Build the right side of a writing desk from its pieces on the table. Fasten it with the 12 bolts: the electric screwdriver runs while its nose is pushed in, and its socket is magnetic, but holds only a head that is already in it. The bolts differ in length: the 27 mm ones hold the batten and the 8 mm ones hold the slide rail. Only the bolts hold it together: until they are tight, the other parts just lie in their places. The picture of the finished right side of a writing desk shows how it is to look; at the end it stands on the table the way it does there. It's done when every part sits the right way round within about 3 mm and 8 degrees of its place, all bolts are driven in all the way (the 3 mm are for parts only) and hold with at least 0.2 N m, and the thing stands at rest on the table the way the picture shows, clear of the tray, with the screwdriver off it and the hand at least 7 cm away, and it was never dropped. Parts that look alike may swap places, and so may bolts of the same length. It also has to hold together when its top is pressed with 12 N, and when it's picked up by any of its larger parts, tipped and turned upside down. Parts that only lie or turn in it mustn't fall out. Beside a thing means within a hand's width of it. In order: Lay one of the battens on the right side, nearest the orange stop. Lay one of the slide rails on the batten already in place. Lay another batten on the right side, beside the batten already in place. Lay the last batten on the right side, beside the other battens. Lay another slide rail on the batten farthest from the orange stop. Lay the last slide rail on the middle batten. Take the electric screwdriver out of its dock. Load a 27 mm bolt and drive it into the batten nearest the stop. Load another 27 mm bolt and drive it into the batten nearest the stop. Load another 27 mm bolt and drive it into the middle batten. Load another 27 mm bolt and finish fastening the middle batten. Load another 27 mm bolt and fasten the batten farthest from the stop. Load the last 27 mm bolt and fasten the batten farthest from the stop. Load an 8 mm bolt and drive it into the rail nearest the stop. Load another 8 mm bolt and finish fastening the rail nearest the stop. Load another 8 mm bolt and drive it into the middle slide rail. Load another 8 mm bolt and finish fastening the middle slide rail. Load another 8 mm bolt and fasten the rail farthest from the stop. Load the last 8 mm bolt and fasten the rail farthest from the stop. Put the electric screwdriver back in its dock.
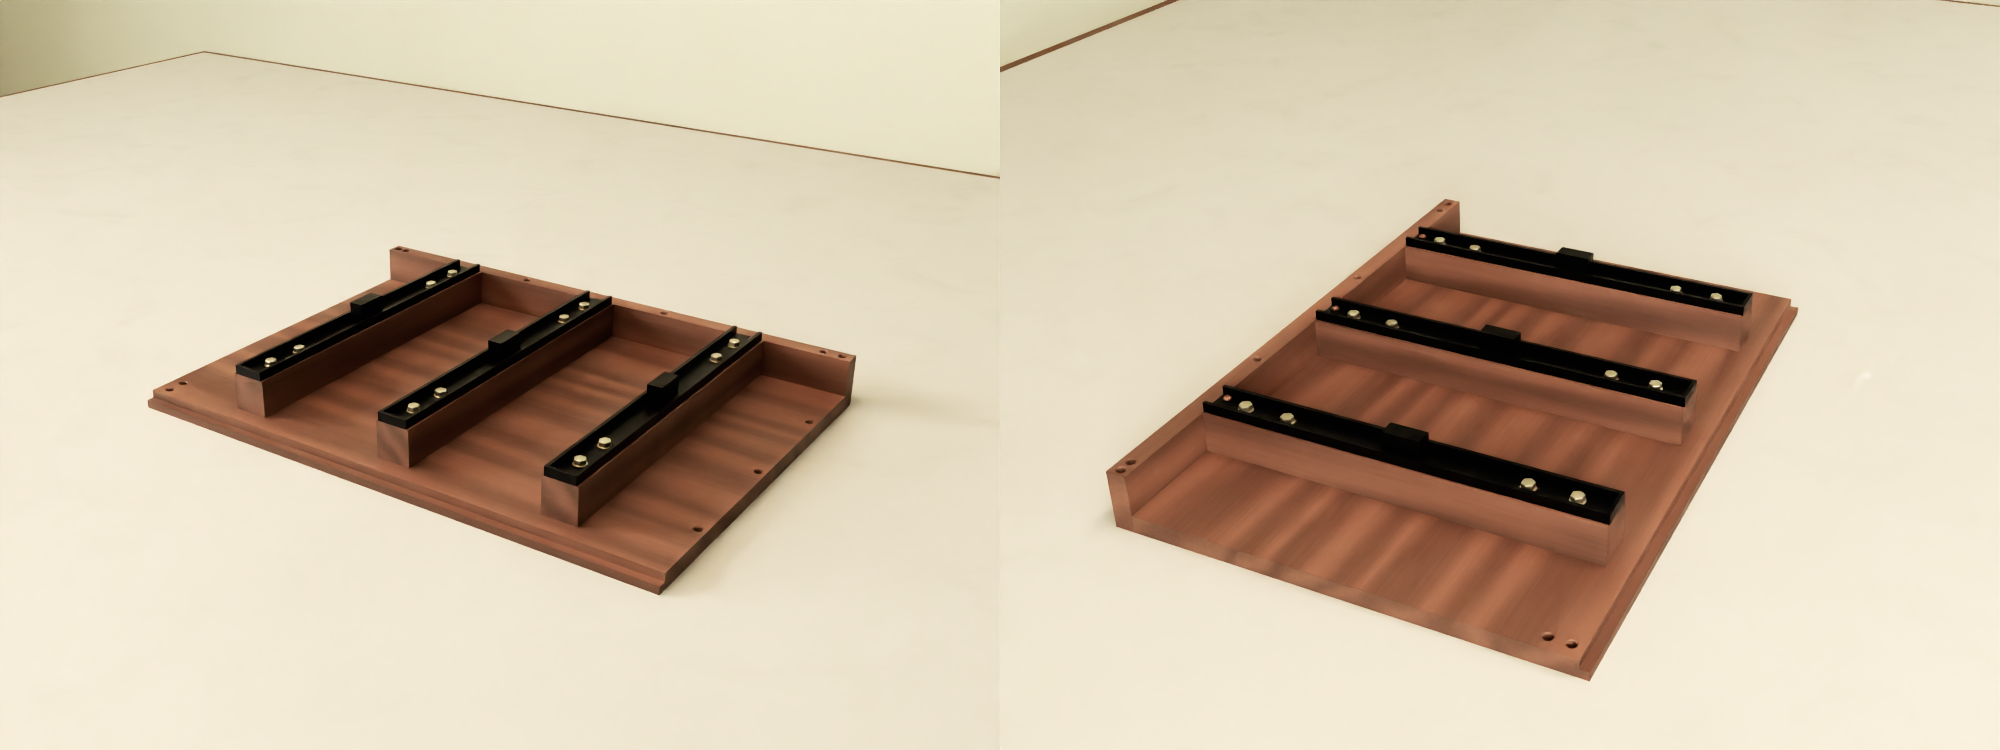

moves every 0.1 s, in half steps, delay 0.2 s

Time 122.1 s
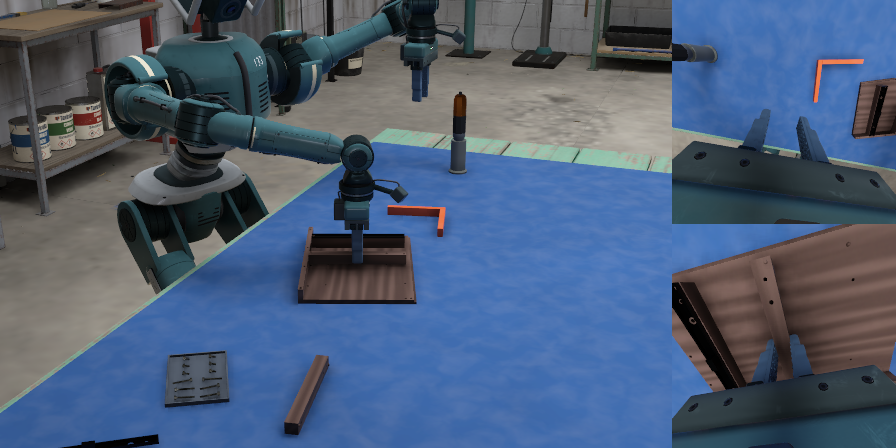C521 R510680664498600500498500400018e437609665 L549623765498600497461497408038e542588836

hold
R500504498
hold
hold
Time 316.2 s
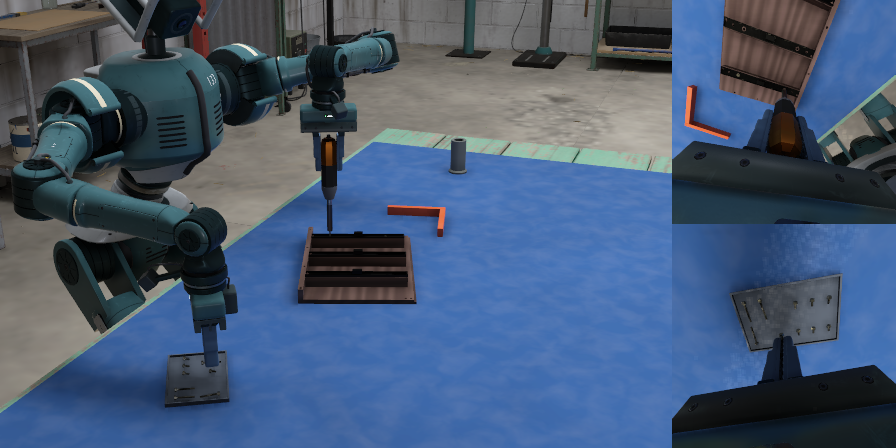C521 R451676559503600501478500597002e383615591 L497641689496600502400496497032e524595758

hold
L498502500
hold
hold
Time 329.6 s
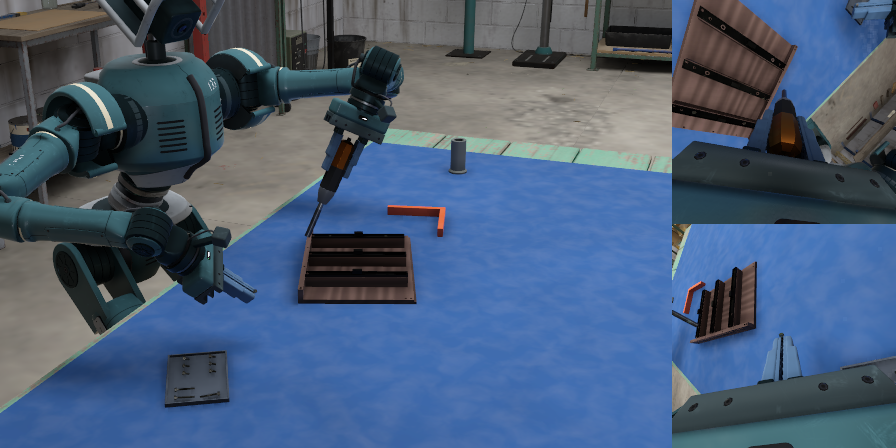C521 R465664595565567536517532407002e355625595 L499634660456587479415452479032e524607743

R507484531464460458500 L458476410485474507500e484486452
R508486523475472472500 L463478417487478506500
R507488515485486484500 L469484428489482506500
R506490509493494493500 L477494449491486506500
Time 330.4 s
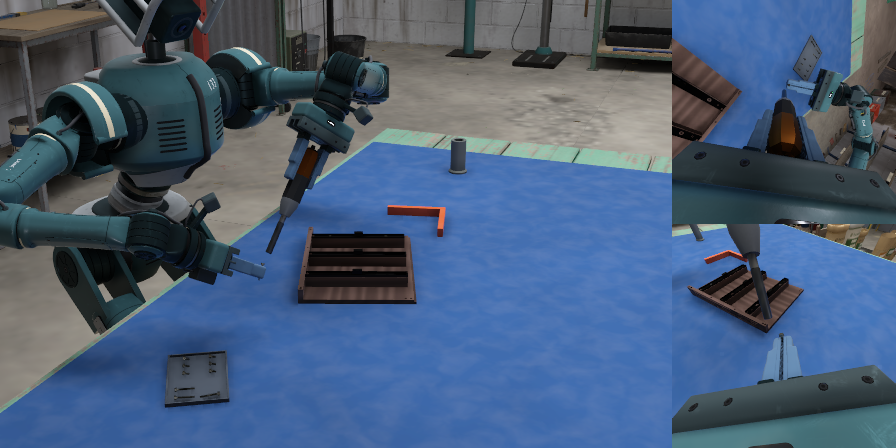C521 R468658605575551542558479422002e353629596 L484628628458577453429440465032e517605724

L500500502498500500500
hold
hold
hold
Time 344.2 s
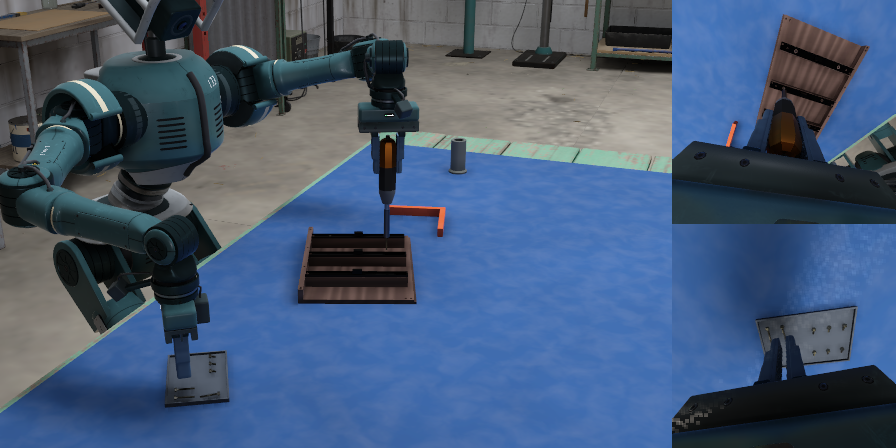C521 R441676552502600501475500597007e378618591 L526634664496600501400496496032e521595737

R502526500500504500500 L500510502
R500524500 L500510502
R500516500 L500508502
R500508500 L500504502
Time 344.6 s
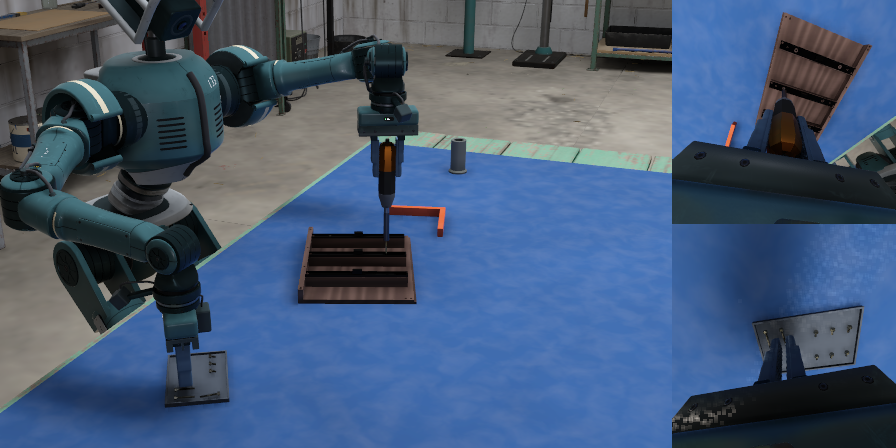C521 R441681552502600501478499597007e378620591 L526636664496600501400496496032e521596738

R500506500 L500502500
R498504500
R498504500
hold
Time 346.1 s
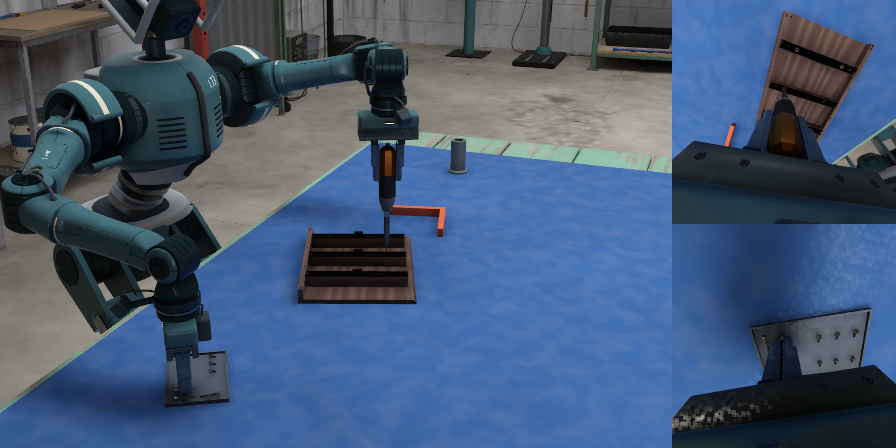C521 R441684552502600501478500598002e378621591 L526638664496600501400496496032e521597738

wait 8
R500496500 L498500500
R500488500 L498504502
R500476500 L498510502
R500468500 L498514502
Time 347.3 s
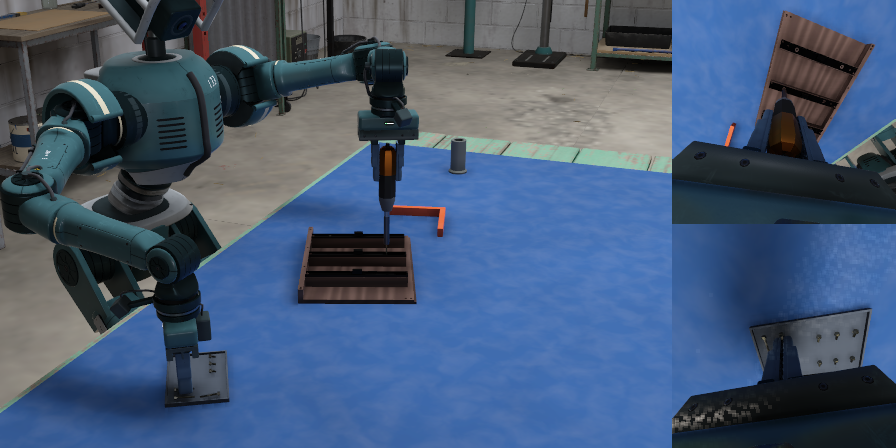C521 R441683552502600501478500598002e378621591 L525638664496600501400496496032e521597738

R500470500 L498512502
R500478500 L498508502
R500488500 L500506500
L500504500502500502500
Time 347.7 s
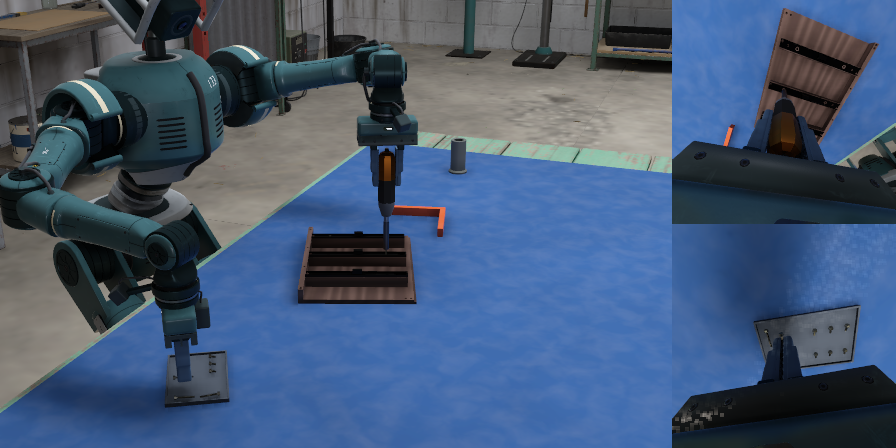C521 R441678552502600501478500598002e378619591 L525641665497600501400497496032e522598739

L498502500
hold
hold
hold
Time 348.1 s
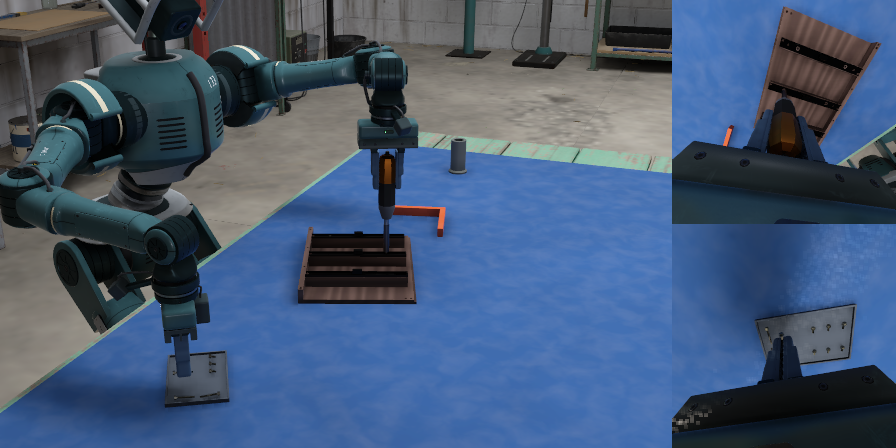C521 R441676552502600501478500598002e378618591 L525642665496600501400496496032e522599739

hold
hold
hold
hold
hold
L498502500
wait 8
L502500500
L506500499
L504500497
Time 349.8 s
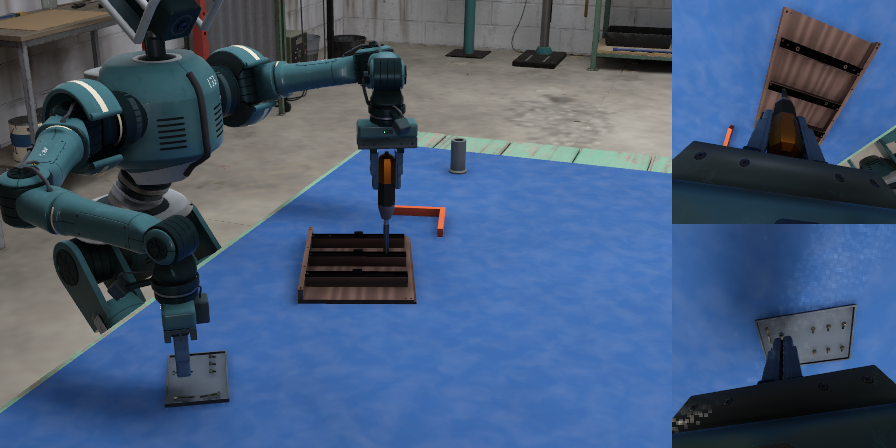C521 R441676552502600501478500598002e378618591 L525642665497600501400497496032e522599739

L496500499
hold
L503500504
L505500503
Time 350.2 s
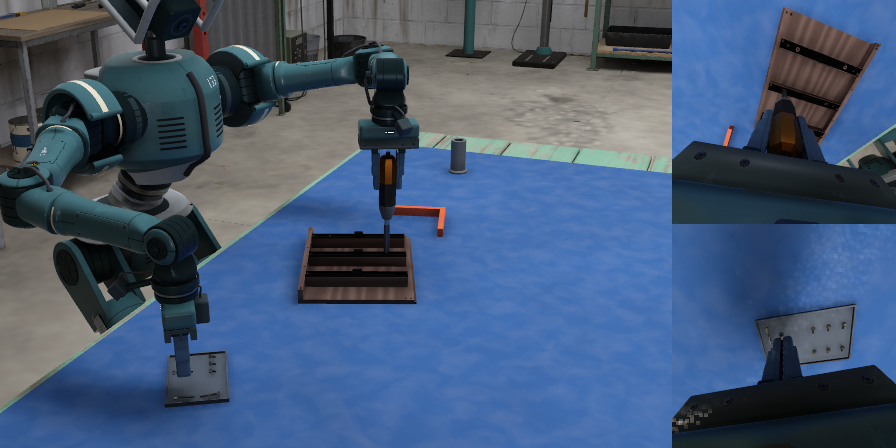C521 R441676552502600501478500598002e378618591 L525642664496600501400496496032e522599738

L500500498
hold
L500500502
L501500506
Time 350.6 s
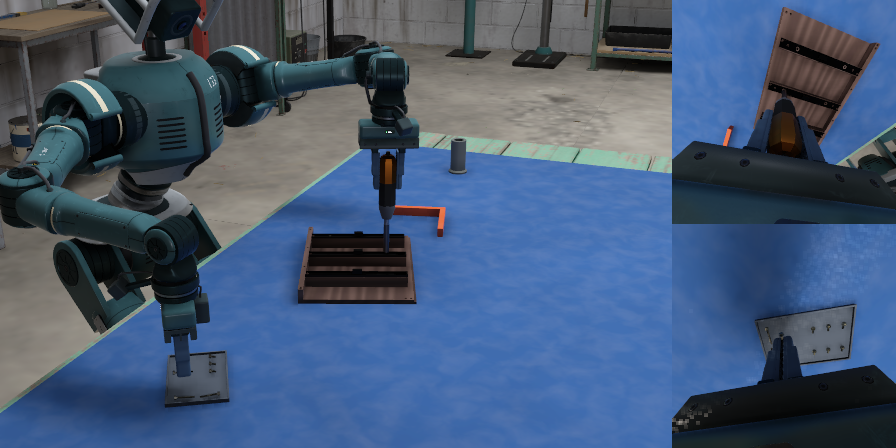C521 R441676552502600501478500598002e378618591 L526642664496600501400496496032e522599738

L500500502
hold
L500500498
hold
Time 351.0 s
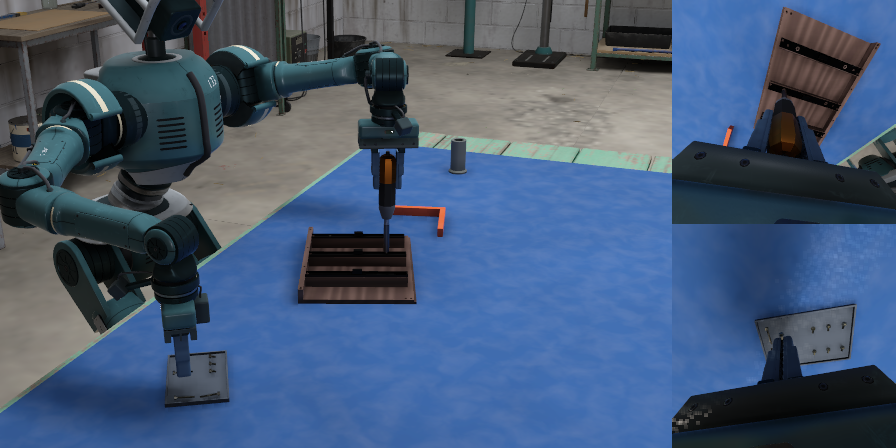C521 R441676552502600501478500598002e378618591 L526642665496600501400496496032e522599739

hold
hold
Le504522497
hold
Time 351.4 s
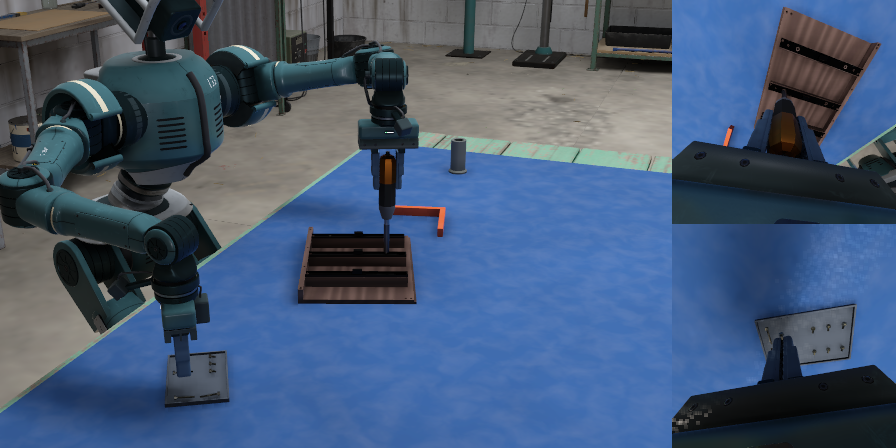C521 R441676552502600501478500598002e378618591 L526642664496600501400496496032e522599738

L501500504
R500500500 L501500506
L500500498
L499500494
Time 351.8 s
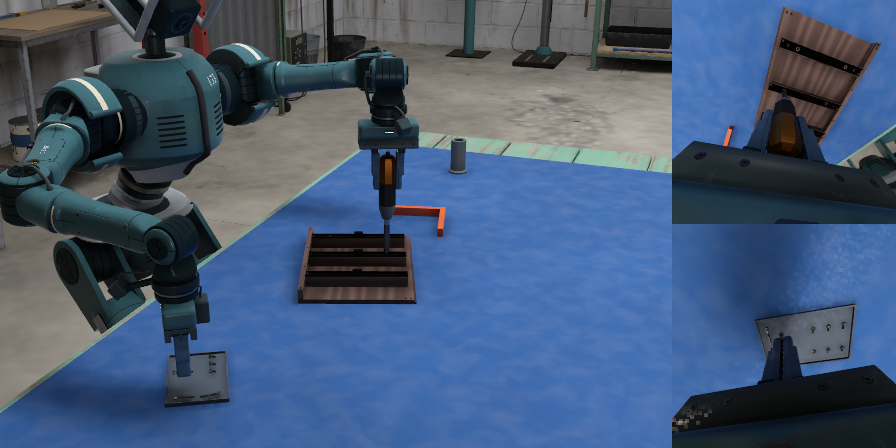C521 R441676552502600501478499598002e378618591 L526642664496600501400496496032e522602738

L496500499
L497500507
L503500504
L506500497
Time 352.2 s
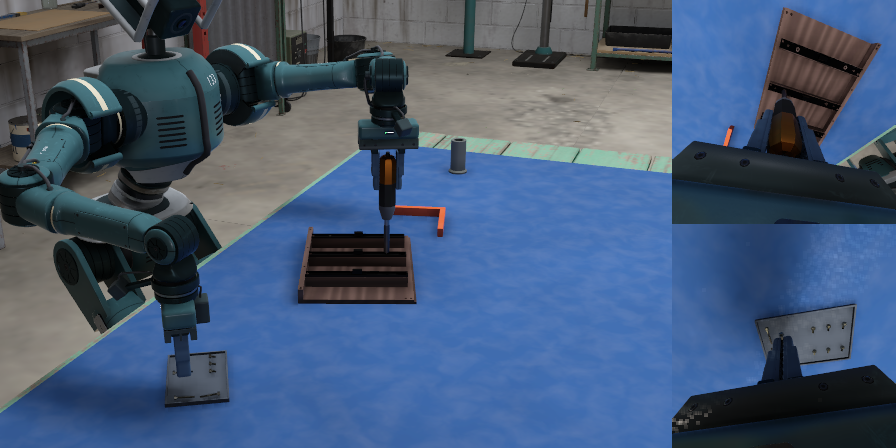C521 R441676552502600501478499598002e378618591 L525642664496600502400496496032e522601737

L498500498
L492500501
L496502503
L502502502
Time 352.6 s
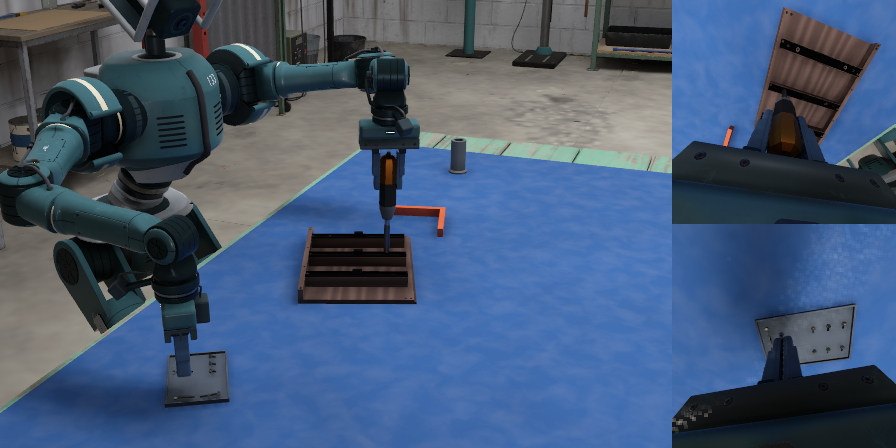C521 R441676552502600501478500598002e378618591 L526642664496600501400496496032e522602738

hold
hold
L500500500
hold
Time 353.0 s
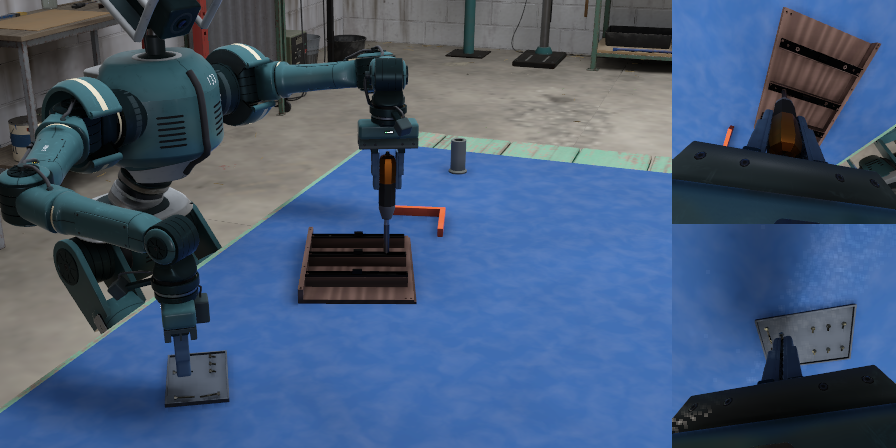C521 R441676552502600501478500598002e378618591 L526642664496600501400496496032e522602738

Le499514496
hold
L500504500
L500506500
hold
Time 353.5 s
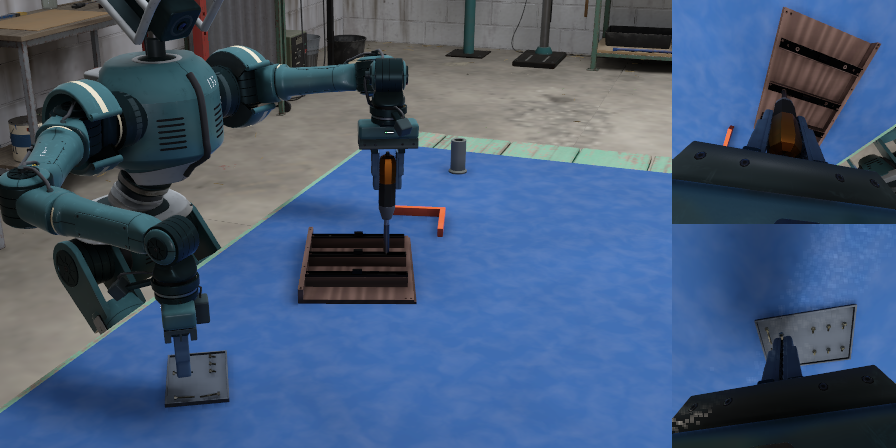C521 R441676552502600501478500598002e378619591 L526642664496600501400496496032e522603737

L500508502
hold
hold
L500506500
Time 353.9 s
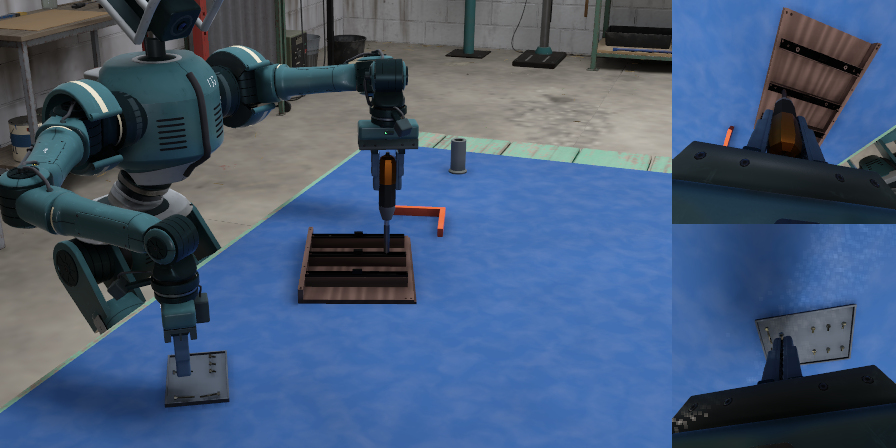C521 R441676552502600501478500598002e378618591 L526643664496600501400496496032e522604738

L500508500
hold
hold
hold
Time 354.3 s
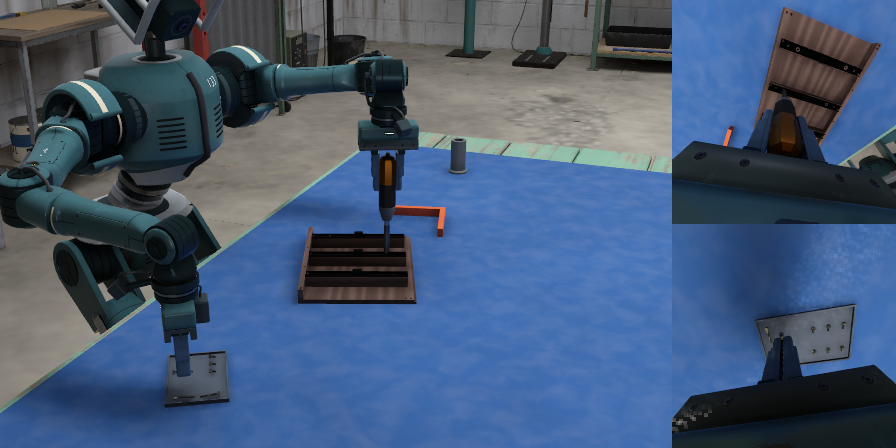C521 R441676552502600501478500598002e378618591 L526643664496600501400496496032e522604737

hold
hold
hold
hold
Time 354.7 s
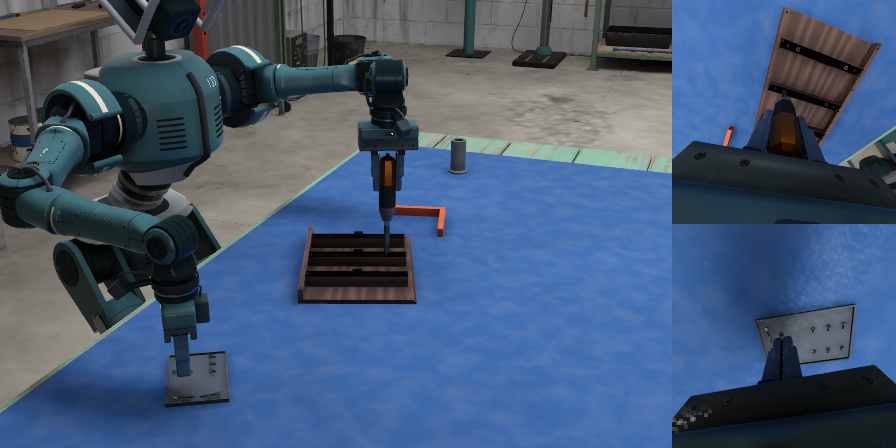C521 R441676552502600501478500598002e378618591 L526643664496600501400496496032e522604737

hold
Le502512500
hold
L500508500
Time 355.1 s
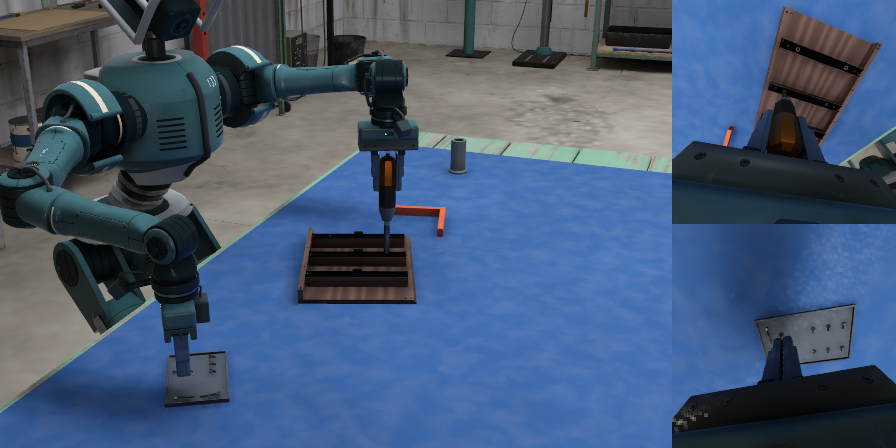C521 R441676552502600501478500598002e378618591 L526643664496600501400496496032e522604737

L500510500
L500510500
L500510502
L500510502
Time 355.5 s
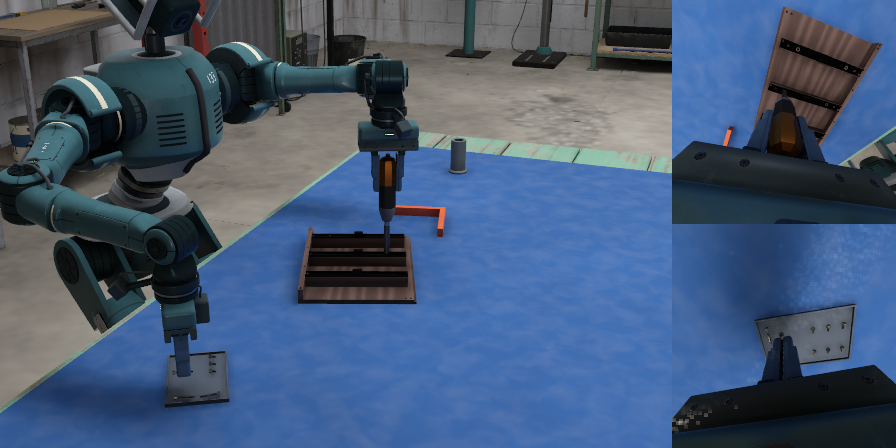C521 R441676552502600501478500598002e378617591 L526643664496600501400496496032e522605737

hold
L500510500
L500512500
hold
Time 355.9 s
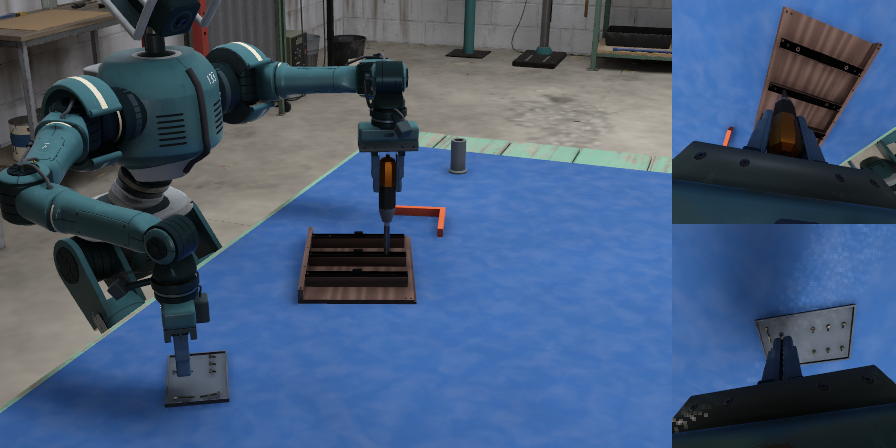C521 R441676552502600501478500598002e378617591 L526644664496600501400496496032e523605737

hold
hold
hold
L500512502
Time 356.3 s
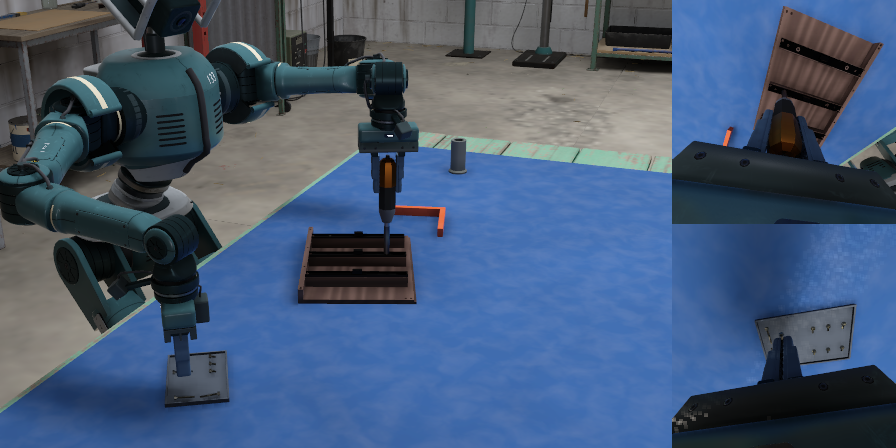C521 R441676552502600501478500598002e378617591 L526644664496600501400496496032e523605737

hold
hold
hold
hold
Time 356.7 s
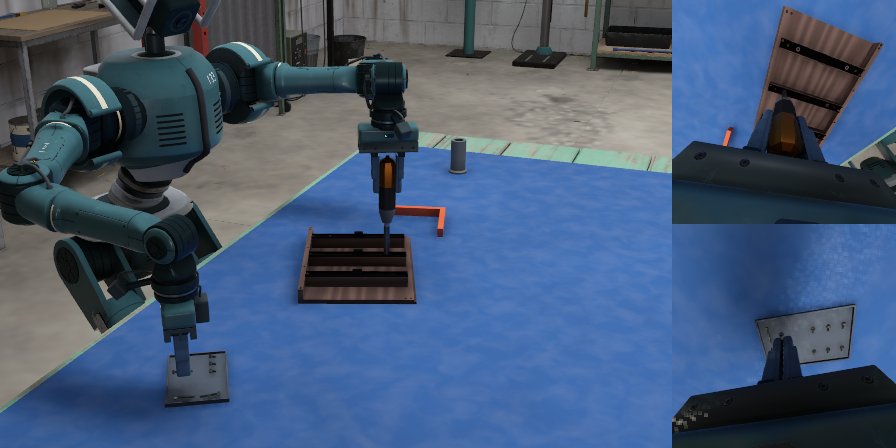C521 R441676552502600501478500598002e378617591 L526644664496600501400496496032e523606737

hold
L500512500
hold
hold
